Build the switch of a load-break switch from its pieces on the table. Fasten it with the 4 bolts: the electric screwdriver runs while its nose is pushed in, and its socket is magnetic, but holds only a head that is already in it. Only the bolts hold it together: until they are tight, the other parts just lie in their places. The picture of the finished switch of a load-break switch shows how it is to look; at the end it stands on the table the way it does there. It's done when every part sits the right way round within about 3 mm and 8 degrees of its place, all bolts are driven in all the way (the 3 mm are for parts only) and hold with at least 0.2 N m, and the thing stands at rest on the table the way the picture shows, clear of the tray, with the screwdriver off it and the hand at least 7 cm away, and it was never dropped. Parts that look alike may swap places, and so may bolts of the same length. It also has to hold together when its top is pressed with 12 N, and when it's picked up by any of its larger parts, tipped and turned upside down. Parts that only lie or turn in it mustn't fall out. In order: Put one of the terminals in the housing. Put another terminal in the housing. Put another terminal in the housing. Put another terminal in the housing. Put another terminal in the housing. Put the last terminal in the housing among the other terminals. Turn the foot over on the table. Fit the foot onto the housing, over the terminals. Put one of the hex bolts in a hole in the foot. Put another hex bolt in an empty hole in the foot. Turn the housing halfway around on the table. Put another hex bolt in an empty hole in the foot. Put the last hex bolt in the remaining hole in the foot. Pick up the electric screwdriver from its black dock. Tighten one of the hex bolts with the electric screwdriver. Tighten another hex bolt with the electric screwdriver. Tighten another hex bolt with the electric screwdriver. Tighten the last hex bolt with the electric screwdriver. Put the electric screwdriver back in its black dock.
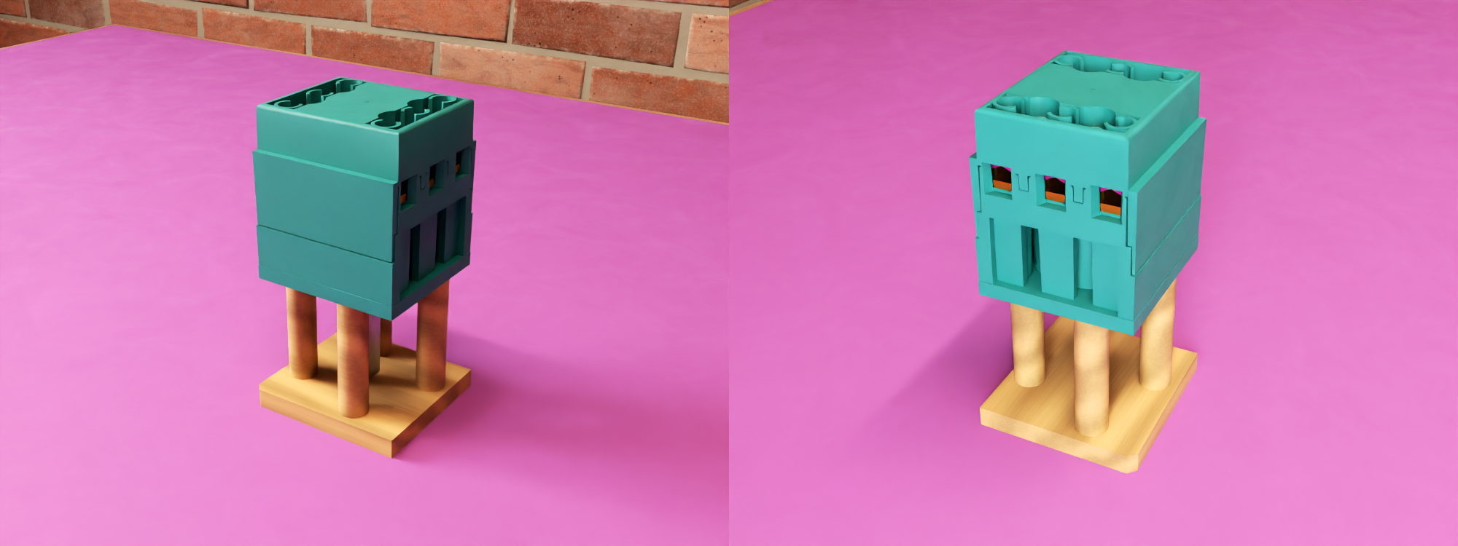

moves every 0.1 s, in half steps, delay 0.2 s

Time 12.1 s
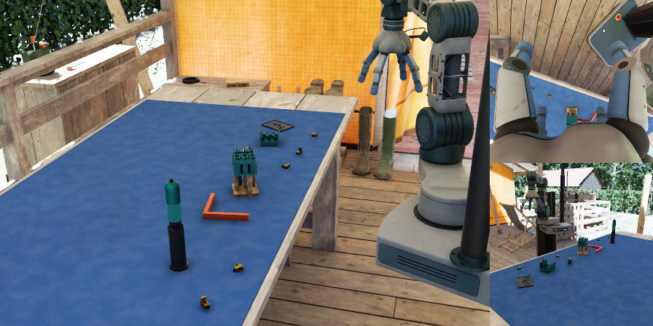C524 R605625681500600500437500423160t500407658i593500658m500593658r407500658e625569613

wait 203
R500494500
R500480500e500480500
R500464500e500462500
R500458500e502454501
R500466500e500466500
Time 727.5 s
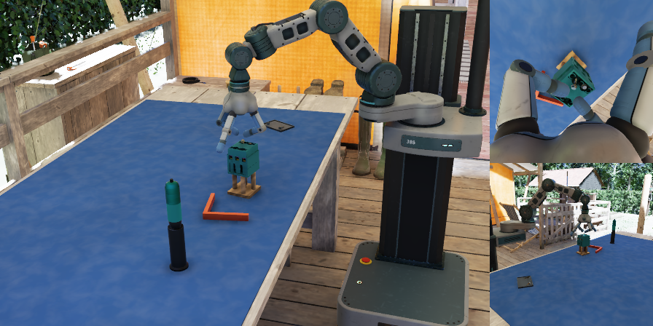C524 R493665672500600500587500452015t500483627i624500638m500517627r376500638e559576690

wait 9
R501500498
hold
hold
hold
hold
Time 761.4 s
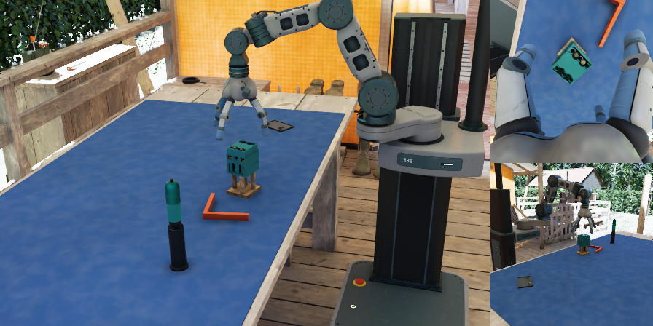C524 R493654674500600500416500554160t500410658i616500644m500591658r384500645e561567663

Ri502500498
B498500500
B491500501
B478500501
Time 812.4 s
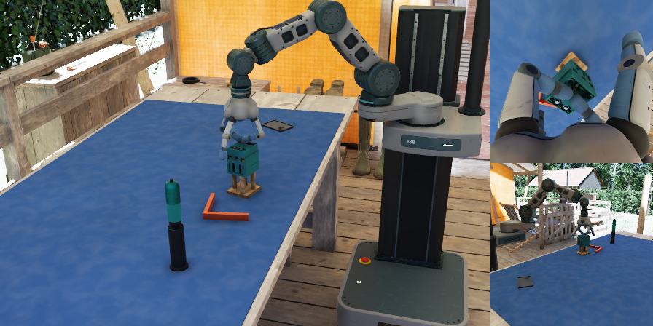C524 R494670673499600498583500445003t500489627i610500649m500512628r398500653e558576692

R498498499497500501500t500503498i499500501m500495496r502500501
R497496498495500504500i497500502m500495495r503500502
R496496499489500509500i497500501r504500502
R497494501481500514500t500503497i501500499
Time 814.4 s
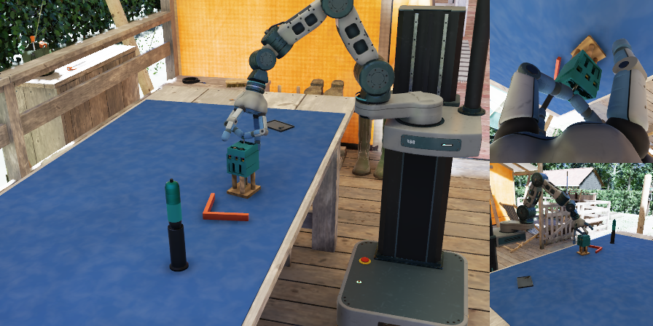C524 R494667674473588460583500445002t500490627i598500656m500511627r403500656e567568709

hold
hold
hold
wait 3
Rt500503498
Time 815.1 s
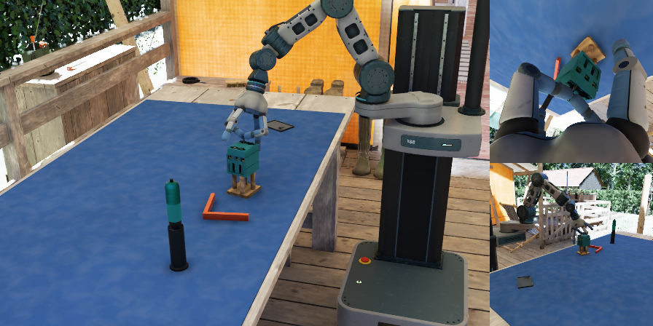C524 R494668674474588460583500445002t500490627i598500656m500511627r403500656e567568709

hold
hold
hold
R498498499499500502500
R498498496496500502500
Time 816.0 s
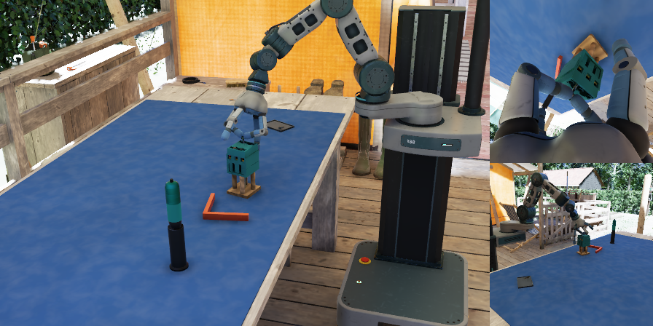C524 R494667674472586458583500445002t500490627i598500656m500511627r403500656e567568709

hold
R499502497
hold
R500502500
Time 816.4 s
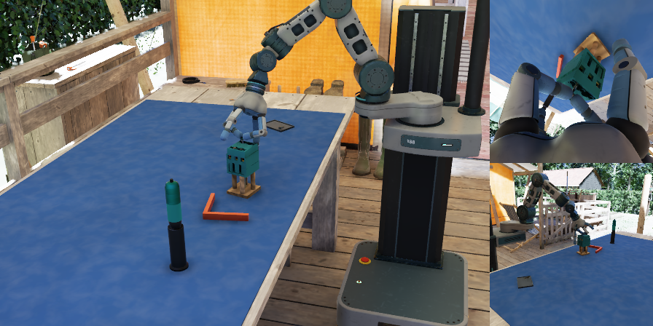C524 R493667673471586457583500445002t500490627i598500656m500511627r403500656e567568710

hold
R499502502
R500502500
R501502498497500501500
R501502498496500502500
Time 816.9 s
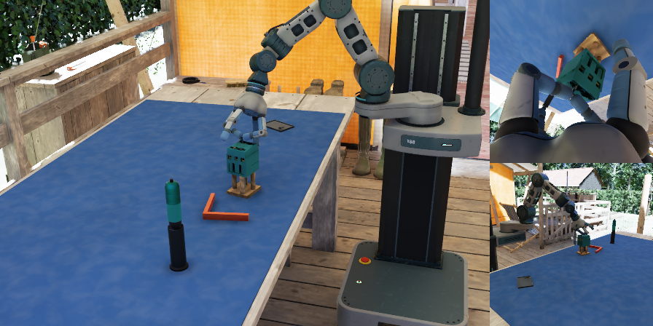C524 R493668673471586457583500445002t500490627i598500656m500511627r403500656e566568710

R499502502495500504500
hold
R501502498496500502500
R501502498495500504500
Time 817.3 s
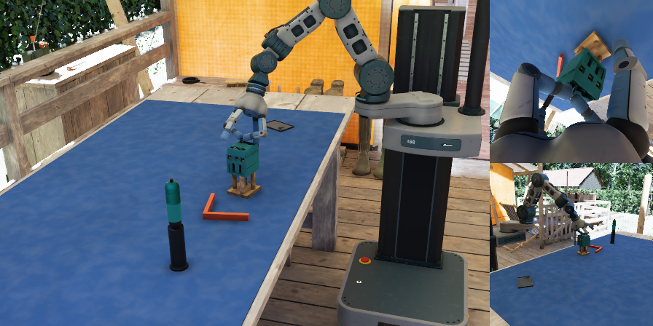C524 R493668673470584455583500445002t500490627i598500656m500511627r403500656e566569710

R499502502495500504500
R501500503495500504500
R503498499492500504500
R503498499492500504500
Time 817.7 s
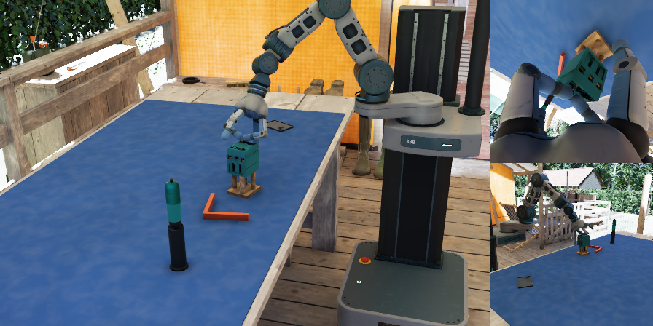C524 R493668673468582453583500445002t500490627i598500656m500511627r403500656e566569711

R500500500493500503500
R499502502495500504500
R502500501494500506500
R503500502495500504500
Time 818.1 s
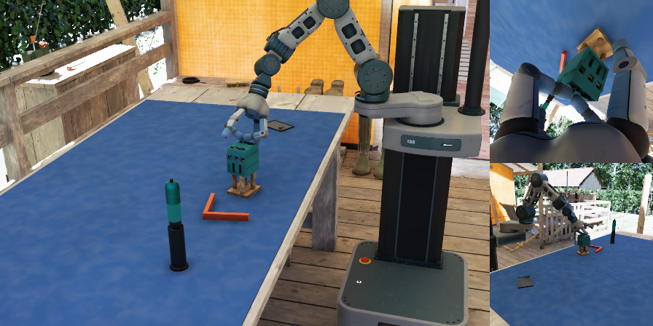C524 R493668673466579449583500445002t500490627i598500656m500511627r403500656e565569713

R503500502495500504500
R502502501496500502500
hold
R500504500497500501500
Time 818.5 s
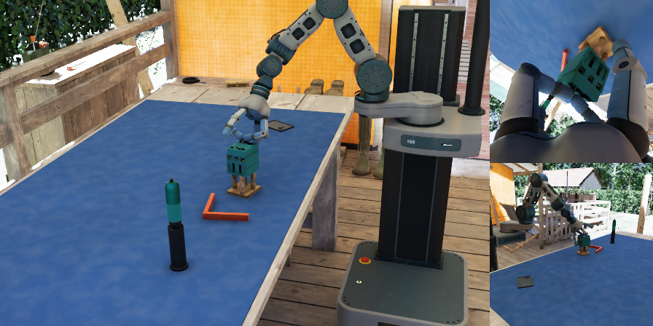C524 R493668673464576446583500445002t500490627i598500656m500511628r403500656e565569715

R500506500
hold
hold
R501500498
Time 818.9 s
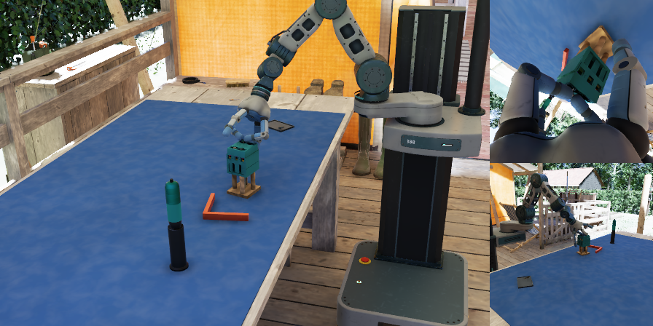C524 R493669673463575445583500445002t500490627i598500656m500511627r403500656e564570716

hold
hold
Rt500502498m500496496
Rt500501499m500498498
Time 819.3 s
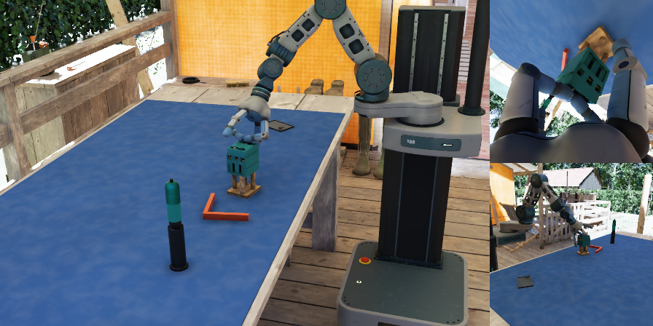C524 R493669673463575445583500445002t500490627i598500656m500511628r403500656e564570716

Rt500499500m500501500
Rt500497500m500503500
Rt500495500m500505500
Rt500494500i511500494m500505500r489500494
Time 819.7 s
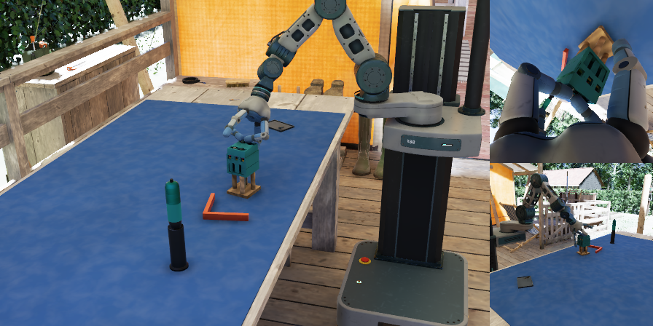C524 R493669673463575445583500445003t500489627i598500656m500512627r403500656e564570716

Ri515500491m500504500r485500492
Ri518500488r481500488
Ri514500490
Ri511500492r490500492
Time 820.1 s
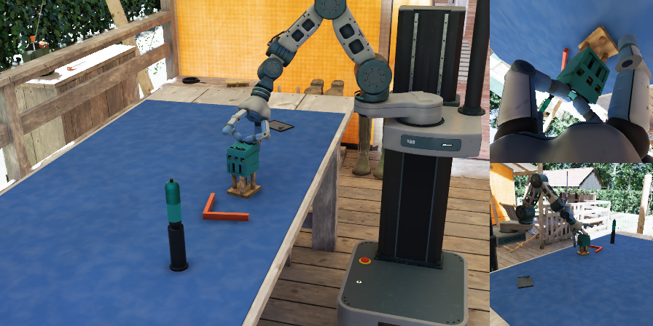C524 R493669673463575445583500445015t500483627i608500650m500517627r392500650e564570716

Ri508500493r494500495
Rr496500497
hold
Ri501500499r498500499
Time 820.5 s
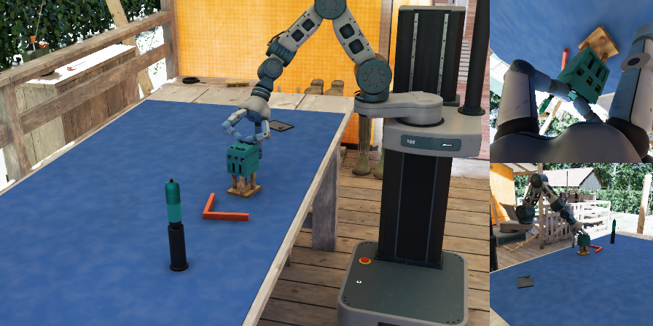C524 R493669673463575445583500445016t500483627i622500640m500517628r380500641e564570716

Ri501500499r498500498
Rr497500498
hold
R502494501503500499500
R504486505504500498500
R503484502513498492500
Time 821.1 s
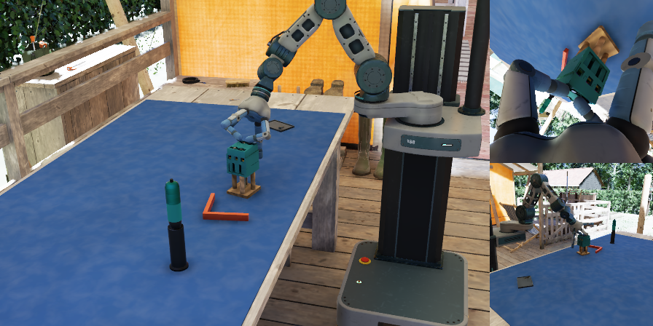C524 R493669673463575445583500445016t500483627i624500638m500517628r376500638e564570716

R499488497526498483500
R495492489542498473500
R495490487555498465500
R495488487558498464500
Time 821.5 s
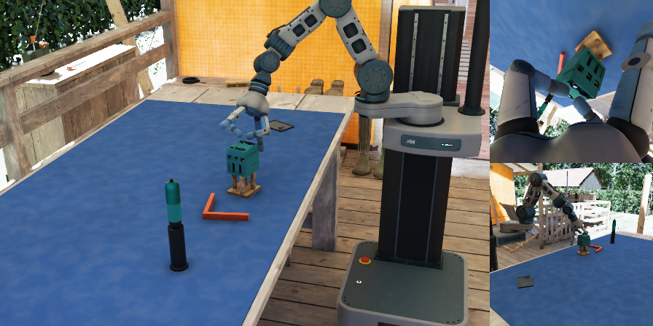C524 R494667673470584454584500446016t500483627i624500638m500518628r376500638e567568713

R495490487553500468500
R496494488542500473500
R498496489531500480500
R500498493519498489500
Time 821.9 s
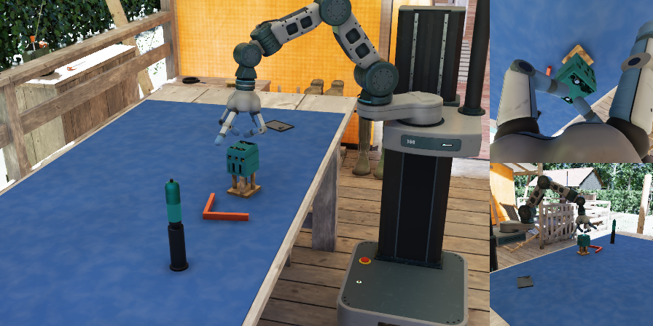C524 R493665672492599489584500446016t500483627i624500638m500518628r376500638e563571698

R499500497
R500500500503500499500
hold
R500500500
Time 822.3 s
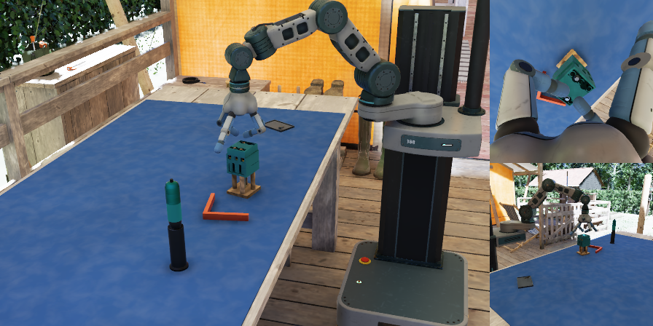C524 R493665671500600500585500447016t500483627i624500638m500518628r376500638e559576691

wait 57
R500496500
R500482500
R500472500
R502480501
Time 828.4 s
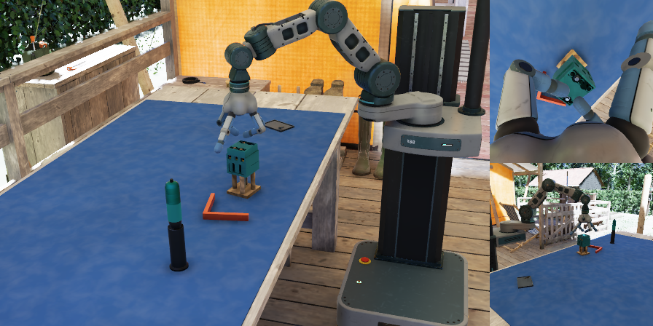C524 R493664671500600500585500447016t500483627i624500638m500518628r376500638e559576691

hold
R500500500
hold
hold
B496500500
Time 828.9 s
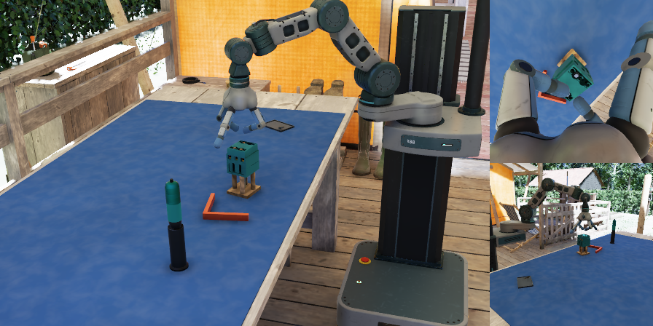C524 R493661671500600500585500447016t500483627i624500638m500518628r376500638e560575691

B486500501
R503498499 B472500504
R504498498500498500500 B458500506
R506498492 B449499508
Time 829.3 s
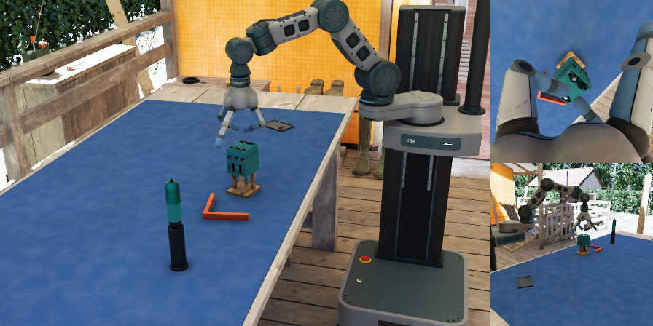C524 R494661675500600500585500447016t500483627i624500638m500518628r376500638e560575693

R504500493 B444499508
R503500492 B443499507
R499500502 B447500504
R497500505 B455500504
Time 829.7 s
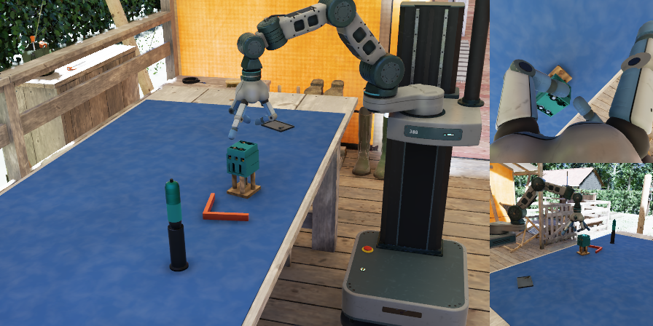C524 R504661691500600500586500449016t500483627i624500638m500518628r376500638e568575711

R497500505 B467500504
B482500503
R497500501
R496502502501502498500
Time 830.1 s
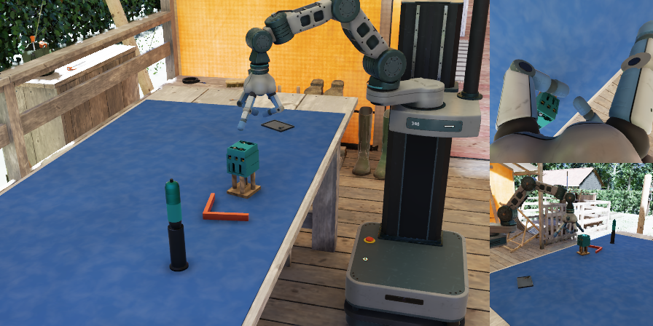C524 R509661707500600500587500450016t500483627i624500638m500518628r376500638e574575729

R497502508
R499500509500502500500
hold
hold
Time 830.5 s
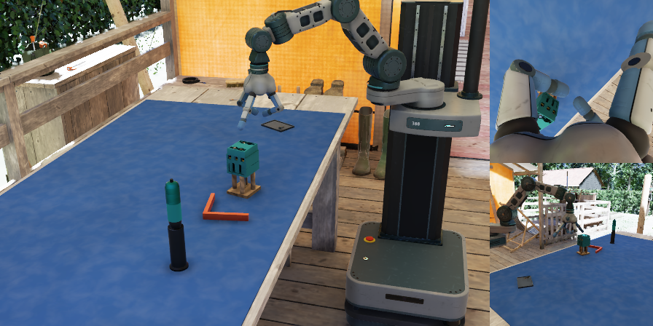C524 R509661709500600500586500450016t500483627i624500638m500518628r376500638e574575730

hold
hold
R502500497
hold
R500500500
